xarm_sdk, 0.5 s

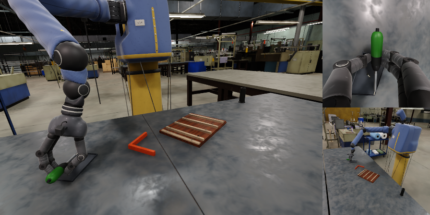R 846 -496 50, 19 -34 -92, -20 -93 30, 23, tips 0 -23 176, 15 22 177, -15 23 177. Base. Camera 1343 -292 374, -91 27 -31, 30 95 -6
arm.set_servo_cartesian([846.2, -496.5, 50.5, 161.7, -14.0, -7.3])
arm.set_gripper_position(128)
arm.move_thumb(0.0, -23.1, 176.3)
arm.move_index(15.2, 21.9, 177.2)
arm.move_middle(-15.2, 22.7, 177.4)
base.move(0.0, 0.0, 0.0)

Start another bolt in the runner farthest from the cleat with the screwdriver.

arm.set_servo_cartesian([845.7, -497.1, 52.6, 175.2, -13.5, -7.0])
arm.set_gripper_position(44)
arm.move_thumb(0.0, 1.0, 166.2)
arm.move_index(15.2, 3.0, 170.3)
arm.move_middle(-15.2, 4.5, 171.0)
